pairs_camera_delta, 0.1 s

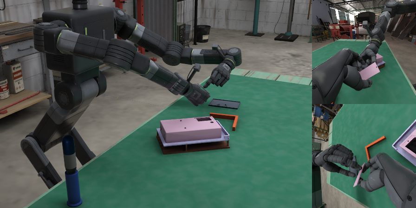R 207 -61 1685, 19 -20 96, 75 66 -1, 14, tips 15 27 124, 15 67 125, 6 45 63, -10 43 56, -22 41 51. L 226 -83 1688, -66 75 4, 4 -2 100, 32, tips 15 -14 124, 15 -79 125, 6 -44 74, -10 -40 66, -21 -39 60. Base. Camera 719, -1 -93 -37

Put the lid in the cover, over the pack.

R: position x=+0 y=+0 z=+0 grip=-14 thumb thumb_x=+4 thumb_y=+35 thumb_z=-14 index index_x=+6 index_y=-35 index_z=-16 middle middle_x=+0 middle_y=+0 middle_z=+0 ring ring_x=+0 ring_y=+0 ring_z=+0 little little_x=+1 little_y=-1 little_z=+0 | L: position x=-7 y=+9 z=+1 rotation rx=-0.1 ry=-0.1 rz=+0.1 grip=-1 thumb thumb_x=+0 thumb_y=+0 thumb_z=+0 index index_x=+0 index_y=+0 index_z=+0 middle middle_x=+0 middle_y=+0 middle_z=+0 ring ring_x=+0 ring_y=+1 ring_z=+0 little little_x=+0 little_y=+0 little_z=+0 | base forward=+0 left=+0 turn_left=+0.0
